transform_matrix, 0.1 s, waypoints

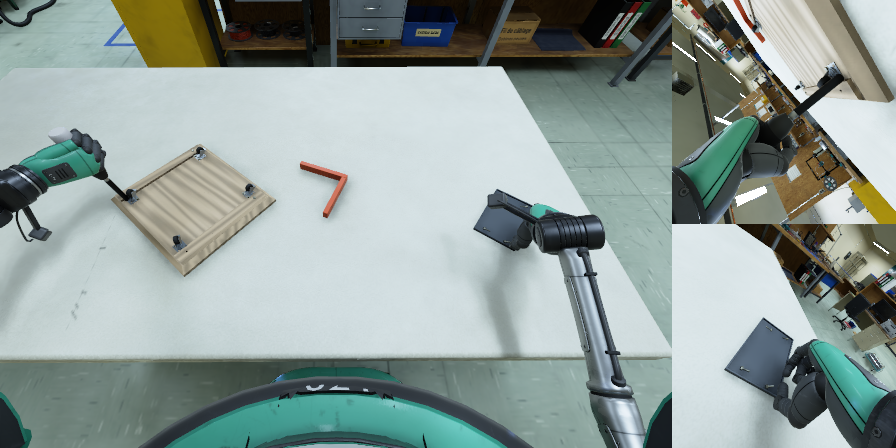R 424 -395 26, 6 -5 -100, 78 -63 8, 2, tips 18 35 106, 18 59 108, 6 43 74, -10 40 66, -22 39 59. L 589 528 146, 96 27 -11, -26 96 12, 0, tips 35 -64 102, 20 -38 67, 6 -36 67, -9 -33 63, -22 -31 60. Base. Head 0 52. Camera 110 -1 563, 55 0 -84, 0 -100 0
right matrix: 0.627 0.776 0.064 0.424 0.779 -0.625 -0.046 -0.395 0.004 0.078 -0.997 0.026; gripper: 0.002; thumb: 0.018 0.035 0.106; index: 0.018 0.059 0.108; middle: 0.006 0.043 0.074; ring: -0.010 0.040 0.066; little: -0.022 0.039 0.059
left matrix: -0.134 -0.261 0.956 0.589 0.084 0.958 0.273 0.528 -0.987 0.117 -0.106 0.146; gripper: 0.000; thumb: 0.035 -0.064 0.102; index: 0.020 -0.038 0.067; middle: 0.006 -0.036 0.067; ring: -0.009 -0.033 0.063; little: -0.022 -0.031 0.060
base: 0.000 0.000 0.000
head: 0.001 0.908

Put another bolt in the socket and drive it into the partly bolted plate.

right matrix: 0.627 0.777 0.063 0.424 0.779 -0.625 -0.047 -0.394 0.003 0.078 -0.997 0.025; index: 0.018 0.060 0.108; middle: 0.006 0.044 0.073; little: -0.021 0.039 0.059
left matrix: -0.124 -0.261 0.957 0.589 0.088 0.958 0.273 0.528 -0.988 0.118 -0.096 0.141; thumb: 0.035 -0.066 0.102; index: 0.020 -0.046 0.057; middle: 0.005 -0.045 0.061; ring: -0.011 -0.042 0.056; little: -0.023 -0.042 0.048
base: 0.000 -0.001 0.000
head: 0.003 0.908
